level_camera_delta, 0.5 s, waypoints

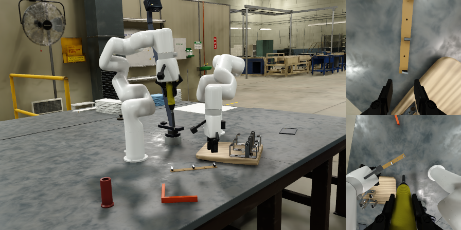R -20 174 1474, 7 100 1, -94 6 34, 33. L 167 434 1431, -4 100 -2, -22 1 97, 42. Camera 538, -1 19 98, 100 4 0

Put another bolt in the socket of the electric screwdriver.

R451490488497502507467 L443522490502506497500
